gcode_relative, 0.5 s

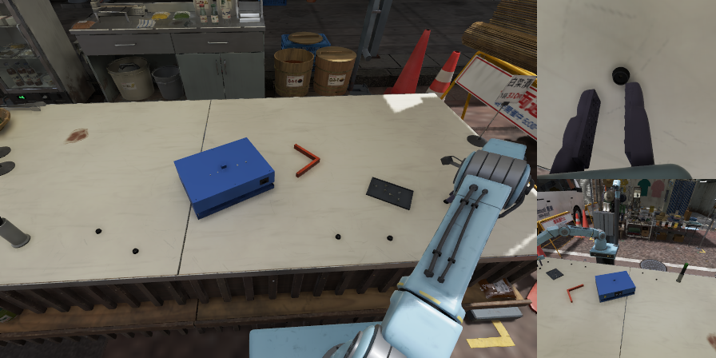R 556 -481 39, 11 12 -99, 71 -70 -1, 24. Base. Camera 20 180 705, 69 -4 -72, -6 -100 0

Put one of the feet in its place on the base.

G91 G1 X4.3 Y1.0 Z-9.8 A6.1 B-6.1 C-0.4 S23.6
